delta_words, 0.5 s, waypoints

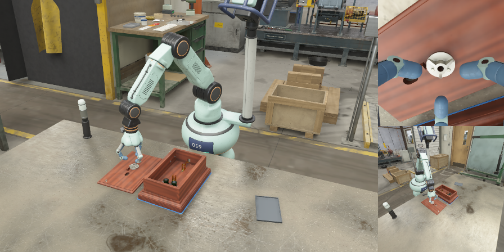R -245 853 1334, 0 100 0, 99 0 12, 49, tips 0 -33 134, 28 16 133, -28 17 134. Base. Camera 907, 1 45 89, 100 -2 0

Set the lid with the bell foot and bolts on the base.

R right 1 down 43 near 2 tipaway 0t500500500i500500500m500500499
